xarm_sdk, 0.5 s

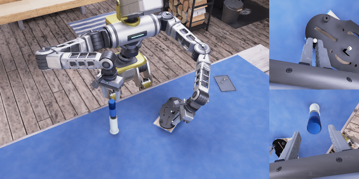R 361 -277 1013, 0 0 -100, -82 -57 0, 58. L 506 -1 831, -28 -39 -88, -84 54 3, 8. Base. Camera 1171 -601 1854, -65 36 -68, 48 88 0
right.set_servo_cartesian([360.7, -277.2, 1012.8, -179.7, 0.0, -55.3])
right.set_gripper_position(451)
left.set_servo_cartesian([505.9, -1.0, 831.4, 177.8, -28.4, -121.6])
left.set_gripper_position(63)
base.move(0.0, 0.0, 0.0)

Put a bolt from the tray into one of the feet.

left.set_servo_cartesian([506.0, 0.7, 826.4, 177.8, -28.4, -121.6])
left.set_gripper_position(3)
